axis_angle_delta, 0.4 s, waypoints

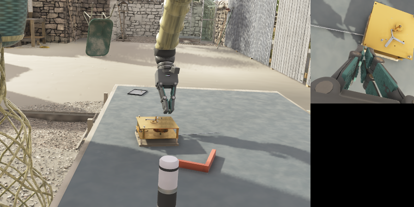R 624 -318 85, -17 -48 -86, -94 34 -1, 6. Camera -41 -1350 428, 49 83 -26, 87 -50 5

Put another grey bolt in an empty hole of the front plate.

position: -0.4 -0.4 -0.3; rotation: 0.95 -0.30 0.00 1.4; gripper: 0.0
